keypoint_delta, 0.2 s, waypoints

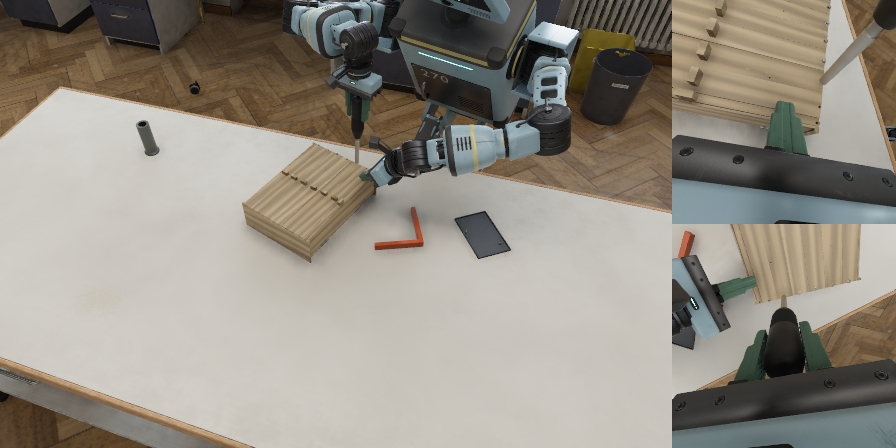R 41 839 1120, 0 100 -1, -80 0 60, 36. L 61 995 1046, -57 70 43, 60 0 80, 0. Base. Camera 1107, -1 75 66, 100 2 0

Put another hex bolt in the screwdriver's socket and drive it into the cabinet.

R499503500473500522530501479 L501500500498499500498499500 B500500500
